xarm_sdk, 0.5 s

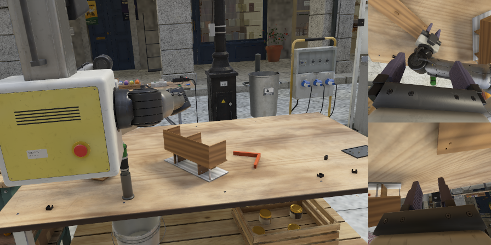R 452 -81 79, 54 -23 -81, 40 92 0, 35. L 444 -64 323, 0 0 -100, 0 -100 0, 94. Base. Camera -852 -277 629, 95 -8 -30, -10 -99 -6
right.set_servo_cartesian([452.2, -81.0, 79.1, 179.9, 36.2, 156.6])
right.set_gripper_position(321)
left.set_servo_cartesian([443.6, -63.6, 323.1, 180.0, -0.1, -0.2])
left.set_gripper_position(850)
base.move(0.0, 0.0, 0.0)

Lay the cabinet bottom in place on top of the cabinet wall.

right.set_servo_cartesian([482.3, 22.6, 83.8, 179.5, 46.7, 203.1])
left.set_servo_cartesian([443.3, -63.6, 322.9, 179.9, 0.0, -0.2])
